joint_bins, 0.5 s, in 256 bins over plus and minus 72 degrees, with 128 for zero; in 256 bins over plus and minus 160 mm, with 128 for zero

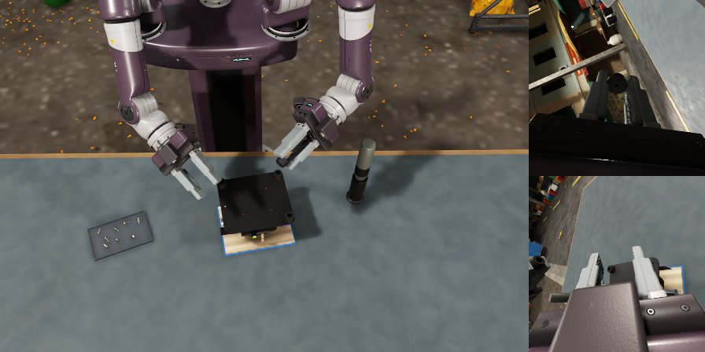R joints -8 4 75 72 -52 -45 69, 538 1 246, 64 65 -41, 30 -70 -64, 40. L joints 24 35 13 119 -72 -73 72, 516 168 310, 69 -69 -22, 23 50 -84, 25. Torso joints 740. Base. Camera 1145 117 1101, -59 1 -81, 2 100 -1

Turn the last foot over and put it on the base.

148 140 121 138 81 76 165 110 115 138 132 127 103 110 145 60 128 128 128 128
